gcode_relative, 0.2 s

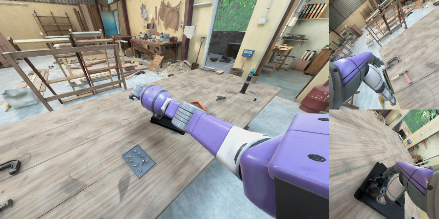R 639 -365 71, -25 -11 -96, 41 -91 -1, 51, tips 15 14 124, 24 80 125, 6 79 126, -10 43 56. L 442 407 371, 0 0 -100, -100 0 0, 96, tips 15 12 123, 21 -106 124, 4 -106 125, -13 -107 122. Base. Head -38 37. Camera 169 -53 520, 63 -49 -61, -61 -79 0

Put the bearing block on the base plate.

T1 G91 G1 X3.1 Y3.9 Z-0.9 A0.0 B0.0 C0.0 S35.6
